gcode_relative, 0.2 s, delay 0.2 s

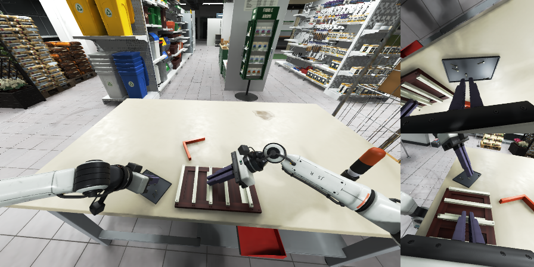R 468 -15 38, 0 75 -66, 100 0 0, 9. L 457 216 37, 53 -18 -83, 32 95 0, 11. Base. Head 4 38. Camera 156 6 519, 79 5 -61, 7 -100 0

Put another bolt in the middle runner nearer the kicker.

T1 G91 G1 X0.0 Y0.0 Z0.0 A0.0 B0.0 C0.0 S9.4
T2 G91 G1 X0.1 Y0.3 Z-6.8 A0.0 B0.0 C-0.5 S11.1
